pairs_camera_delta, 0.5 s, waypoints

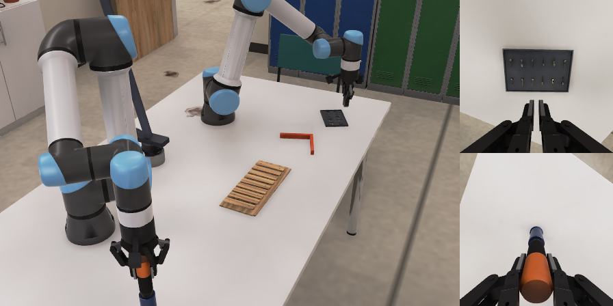R -200 268 1164, 2 86 50, -100 4 -4, 33. L 494 -223 2134, 2 85 53, -3 -53 85, 7. Camera 1013, -2 -85 -52

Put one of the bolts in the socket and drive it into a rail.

R: position x=-1 y=+0 z=+0 rotation rx=+0.0 ry=-0.1 rz=+0.1 grip=-19 | L: position x=-40 y=+24 z=-9 rotation rx=+0.1 ry=-0.1 rz=+0.0 grip=+1
